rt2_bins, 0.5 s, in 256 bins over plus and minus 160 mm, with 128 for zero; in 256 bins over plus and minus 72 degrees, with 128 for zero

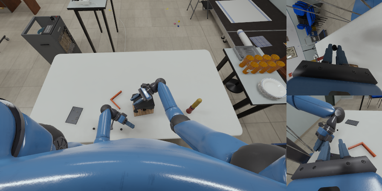R 427 104 231, -49 78 -39, 83 55 5, 30. L 286 107 106, -28 -77 -57, 34 47 -81, 17. Base. Camera 94 6 977, 46 4 -89, 9 -100 0

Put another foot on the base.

0 127 128 128 128 128 128 175 153 137 161 100 172 162 255 128 128 128
